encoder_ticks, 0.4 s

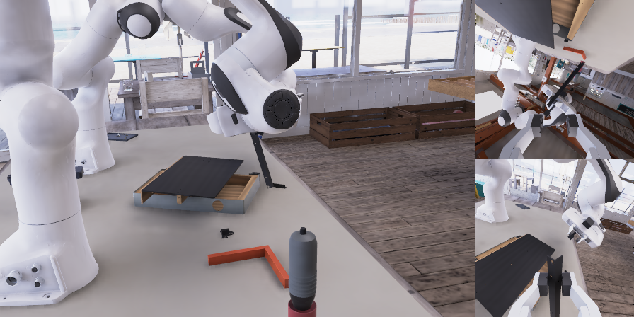R joints 25 0 -31 144 79 84 -158, 489 -210 277, 1 98 -19, 97 3 23, 16. L joints 44 45 -36 94 84 107 -118, 581 12 206, -54 -80 -27, 83 -44 -36, 29. Camera 260 -1189 486, 19 93 -31, 98 -21 -4
2336,2051,1692,3684,2951,3004,253,16,2543,2556,1642,3121,3001,3270,703,29

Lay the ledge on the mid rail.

2349,2178,1743,3564,3075,3158,187,11,2499,2640,1686,2927,3024,3283,493,17
